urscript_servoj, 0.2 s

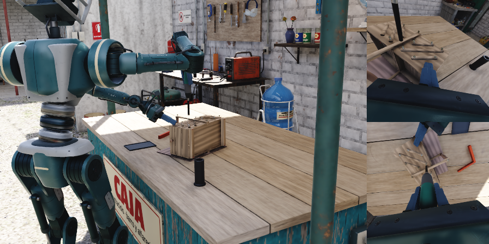R joints 86 58 -70 93 -101 102 -113, 509 -359 349, 14 -10 -99, 58 82 0, 32. L joints 66 -12 -102 62 -95 12 -15, 421 -312 169, 12 -88 -47, -99 -13 -1, 0. Torso joints 464. Base. Camera -1197 -972 599, 91 34 -24, 35 -94 -3
servoj([1.4934, 1.0138, -1.2276, 1.6189, -1.7678, 1.7847, -1.9710]) # right
rq_move(181) # right
servoj([1.1584, -0.2028, -1.7747, 1.0893, -1.6577, 0.2138, -0.2565]) # left
rq_move(255) # left
set_torso([0.464])
set_base([0.000, 0.000, 0.0000])

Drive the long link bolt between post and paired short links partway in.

servoj([1.5016, 0.9711, -1.2398, 1.5661, -1.7687, 1.8135, -1.9835]) # right
rq_move(255) # right
servoj([1.1575, -0.2033, -1.7746, 1.0863, -1.6533, 0.2167, -0.2612]) # left
set_base([0.000, 0.000, 0.0001])
